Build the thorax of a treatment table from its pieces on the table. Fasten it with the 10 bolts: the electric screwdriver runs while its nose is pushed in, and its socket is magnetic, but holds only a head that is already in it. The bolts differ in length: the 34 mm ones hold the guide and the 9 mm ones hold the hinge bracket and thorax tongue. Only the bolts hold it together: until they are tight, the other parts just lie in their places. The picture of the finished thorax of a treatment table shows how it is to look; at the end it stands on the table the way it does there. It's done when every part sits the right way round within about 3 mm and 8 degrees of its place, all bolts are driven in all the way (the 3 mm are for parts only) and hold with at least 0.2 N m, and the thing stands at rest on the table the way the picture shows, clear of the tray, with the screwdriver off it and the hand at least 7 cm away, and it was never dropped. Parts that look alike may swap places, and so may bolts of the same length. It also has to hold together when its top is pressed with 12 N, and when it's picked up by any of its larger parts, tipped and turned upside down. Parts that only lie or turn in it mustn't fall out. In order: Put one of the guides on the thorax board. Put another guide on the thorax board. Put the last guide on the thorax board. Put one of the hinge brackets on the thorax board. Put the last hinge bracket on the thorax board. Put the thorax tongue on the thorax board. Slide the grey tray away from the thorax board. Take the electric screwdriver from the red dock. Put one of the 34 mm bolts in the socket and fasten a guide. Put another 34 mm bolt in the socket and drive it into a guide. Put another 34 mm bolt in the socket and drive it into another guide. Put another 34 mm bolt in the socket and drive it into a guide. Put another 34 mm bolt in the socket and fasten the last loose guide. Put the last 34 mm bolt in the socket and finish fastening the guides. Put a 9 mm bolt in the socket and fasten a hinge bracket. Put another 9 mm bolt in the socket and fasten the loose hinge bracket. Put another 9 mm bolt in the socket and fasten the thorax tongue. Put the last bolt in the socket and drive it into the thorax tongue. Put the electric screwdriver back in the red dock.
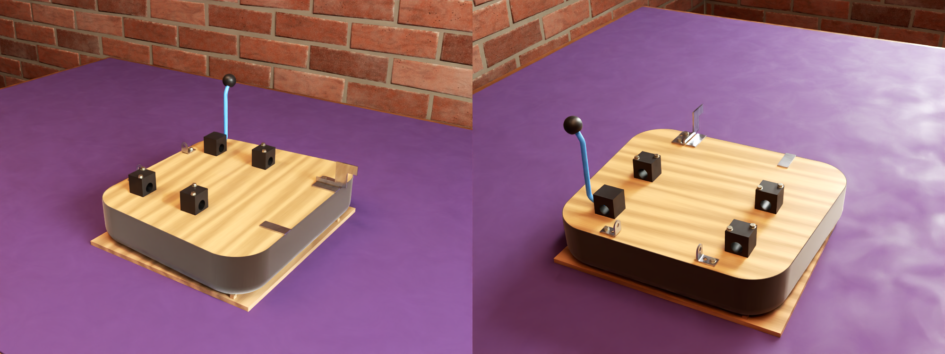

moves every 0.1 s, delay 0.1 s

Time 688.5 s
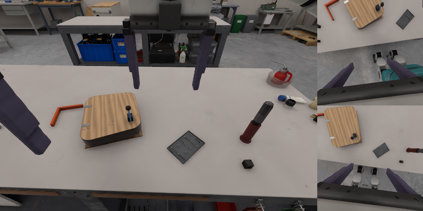C541 R505549321500600500600500497128e569510293 L438552281500600501600500498128e381491233

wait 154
B500500501
R499500500 L499500499 B500500505
R496500500500499500500 L497500498500499500500 B500500511
R492500500500498500500 L495500496500498500500 B500500518
R489500500500497500500 L493500494500497500500 B500500525
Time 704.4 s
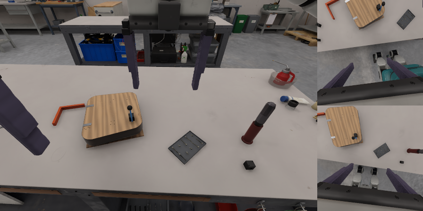C541 R504549321500600500600500498128e566510294 L437552280500600501600500499128e380492231

R488500500500497500500 L493500493500497500500 B500500532
R488500500500497500500 L493500493500497500500 B500500538
R488500500500497500500 L493500493500497500500 B500500544
R489500500501497500500 L493500493500497500500 B500500550
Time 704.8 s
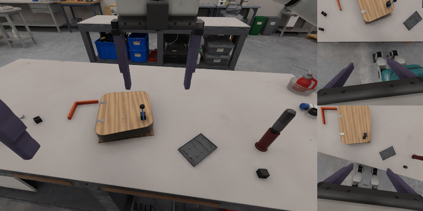C541 R499549321500600500600500503128e560510294 L434552277500600501600499504128e377496226

R490500500501497500500 L494500494500497500500 B500500556
R490500499500498500500 L494500494 B500500561
R491500499500498500500 L494500494500498501500 B500500565
R492500499500498500500 L495500495500498500500 B500500569
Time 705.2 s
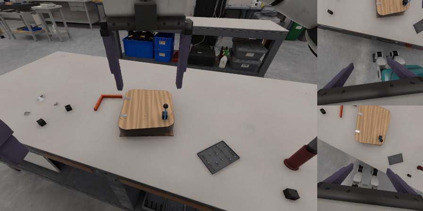C541 R495549321500600500600500507128e555510295 L432552274501600501600499508128e374499223

R493499500500498500500 L496500495500498500500 B500500572
R494499500501498500500 L497500495 B500500575
R494500499 L497500496499498501500 B500500578
R495500499500499500500 L497499497 B500500580
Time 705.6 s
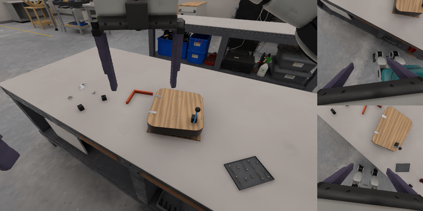C541 R492549321500600500600500510128e552510294 L430552272501600501599499511128e373501221

R496500500500499500500 L498499498500499500500 B500500581
R497500500 L499500498 B500500582
L499500498 B500500582
B500500581
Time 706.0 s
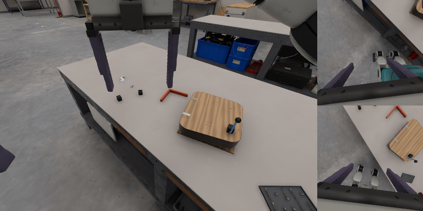C541 R490549321501600500599499511128e551510294 L429552271500600501599499512128e372502221

B500500579
R501500500 L501500501 B500500578
R502500500 L502500502 B500500576
R503500500 L502500502500501500500 B500500573
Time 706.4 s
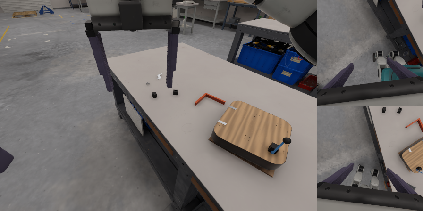C541 R490549321501600500599499511128e551510294 L429552272500600501599499512128e373502221

R505500500500501501500 L502500502 B500500569
R506500500500502501500 L503500503500501500500 B500500566
R506500501500502500500 L504500504500502501500 B500500561
R507500501 L504500505500502501500 B500500556
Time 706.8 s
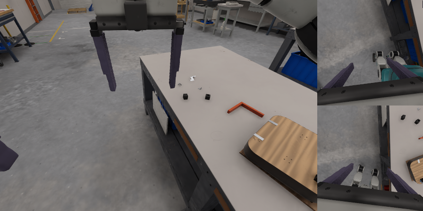C541 R492549321500600500600500509128e554510294 L430552273500600501599499510128e374500223

R508500501500502500500 L504500505500502500500 B500500551
R509500500500503500500 L505500505500502500500 B500500545
R510500500500503500500 L506500506500503500500 B500500539
R510501500500502500500 L506500506500503500500 B500500533
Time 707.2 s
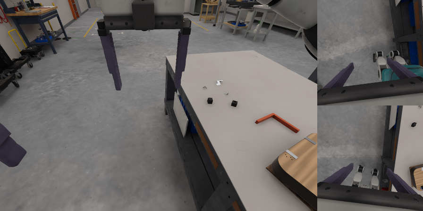C541 R496549321500600501600499505128e559510294 L432552275500600501600500507128e376497226

R510501501500502500500 L506500506500502500500 B500500526
R511500500500503500500e511498499 L507500507500503500500 B500500519
R512499500500503500500 L508499507500503500500 B500500512
R512500500500503500500 L508500507500503500500 B500500506
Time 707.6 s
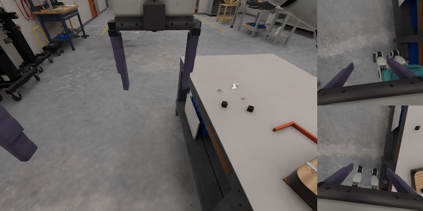C541 R501549321501600501600499501128e565510293 L435552278500600501600500502128e379493230

R511500500499503501500 L507500507500503500500 B504500501
R509500500499502500500 L505500505500502500500 B513500500
R506501501500502500500 L503500504 B523500500
R503502502 L501501504500501499500 B533500500
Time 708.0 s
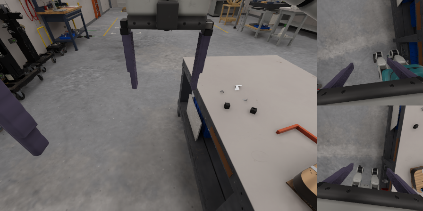C541 R505549321500600501600500498128e569511295 L438552281500600501600500499128e381491235

B542500500
R500500501 L500501501500500500500 B550500500
B557500500
L500500501 B561500500
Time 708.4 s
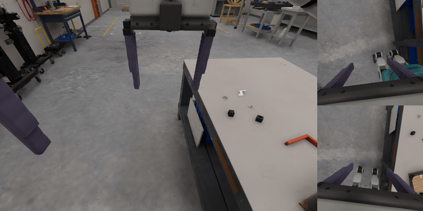C541 R505549321500600501600500497128e569511297 L438552281500600501600500498128e381491236

B564500500
B565500500
B565500500
B563500500
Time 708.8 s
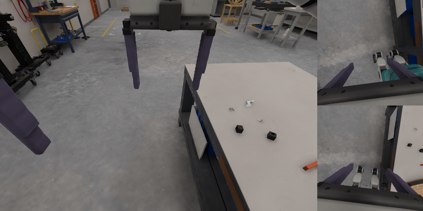C541 R505549321500600501600500497128e569511297 L438552281500600501600500498128e381491236

R500500500 B560500500
B554500500
B548500500
B540500500
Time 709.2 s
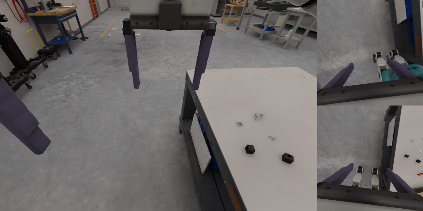C541 R505549321500600500600500497128e569511295 L438552281500600501600500498128e381491235

B531500500
B521500500
B511500500
B503500499
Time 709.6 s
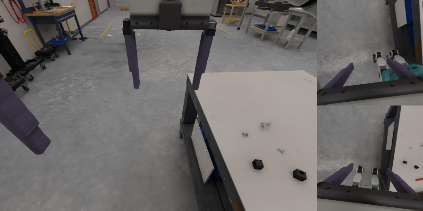C541 R505549321500600500600500497128e569511293 L438552281500600501600500498128e381491232

R502499499 L501500500 B500500494
R505500499500501500500 L504500502500501500500 B499500487
R510501500500502500500 L507500506500503500500 B500500479
R512500500500503500500 L508500507500503500500 B501500472
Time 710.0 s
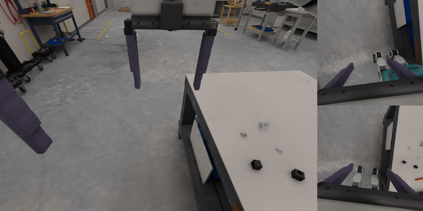C541 R507549321500600500600500496128e572511292 L439552282500600501600500497128e383490235

R512499499500503500500 L508500506500503500500 B501500466
R511500499500503500500 L507500506500503500500 B500500460
R510500499500503500500 L507499506500503500500 B500500454
R511500498500503500500 L507499505500503500500 B500500448
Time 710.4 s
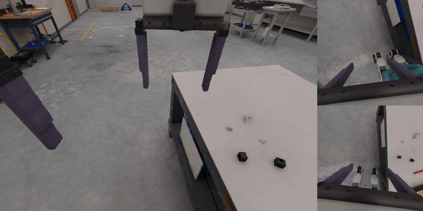C541 R512549321500600501600500491128e577512291 L442552284500600500600500492128e386487239

R511500498499503500500 L507500505500503500500 B500500442
R510500499499502500500 L507500505501502500500 B500500437
R508500499500502500500 L507500504501502500500 B500500433
R507500498500502500500 L505500504500502500500 B500500430
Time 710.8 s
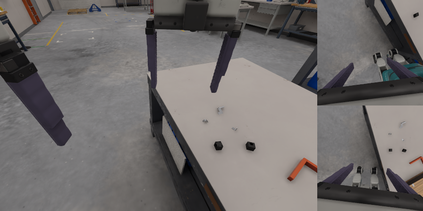C541 R517549320500600500599500487128e582512289 L445552287500600501599500488128e389485242

R507499499500502500500 L504500503500502500500 B500500427
R506500499 L504500503 B500500424
R506500499500501500500e505497497 L504500503500501499500 B500500421
R505500499500502500500 L504500502 B500500419
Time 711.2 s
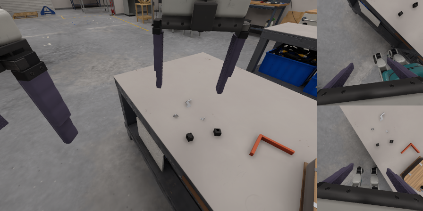C541 R519549319500600500599500485128e585512288 L447552288500600501599500486128e390484245

R504499499 L503500501500501500500 B500500418
L502500501 B500500418
R501500500 B500500419
B500500419
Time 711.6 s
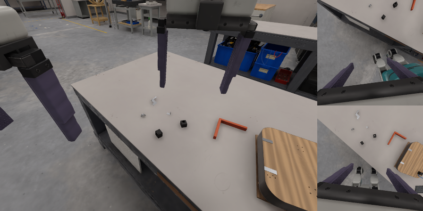C541 R521549319500600500599500483128e586512288 L448552289500600500599500485128e391483245

B500500420
R499500500 L499500499 B500500423
R497500500 L498500498 B500500426
R495500500500499499500 L497500498500499500500 B500500428
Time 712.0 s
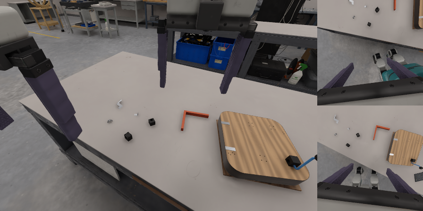C541 R521549319500600500599500483128e585511288 L448552289500600500599500485128e391484245

R495500501 L496500498 B500500432
R495500501500498500500 L496500497500499500500 B500500436
R494500501 L495500496501498500500 B500500441
R492500501500498500500 L495500496501498500500 B500500446
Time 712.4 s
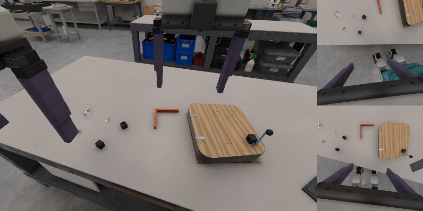C541 R518549320500600500599500486128e582511289 L447552288500600500599500486128e389485242

R491500501500498500500 L494500496500498500500 B500500452
R491500501500498500500 L493500496500497500500 B500500458
R491500502500497500500 L493500495500497500500 B500500464
R490500501500497500500 L493500494500497500500 B500500470
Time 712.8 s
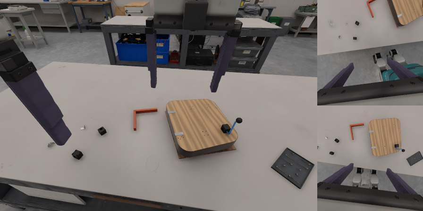C541 R515549320500600500599500489128e578511291 L444552286500600501600500490128e386486239

R489500501500497500500 L493500495500497500500 B500500477
R488500501500497500500 L493500495500498500500 B500500484
R488500501500497500500 L492500494500497500500 B500500491
R488500501500497500500 L492500493500497500500
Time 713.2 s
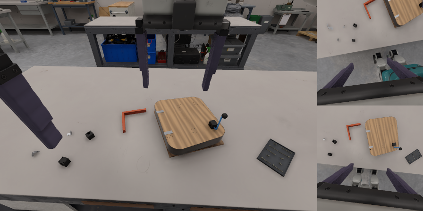C541 R510549321500600500600500493128e572511293 L441552283500600501600500494128e383489235

R489500500501497500500 L493500494500497500500
R492500500 L495500496
R496500500500499500500 L498500498
L499500499
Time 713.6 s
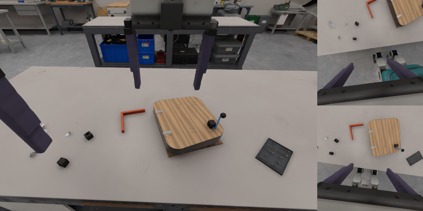C541 R506549321500600501600500497128e569511293 L438552281500600501600500498128e381491233

hold
hold
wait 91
R502501500
R506503499500501500500e507498498
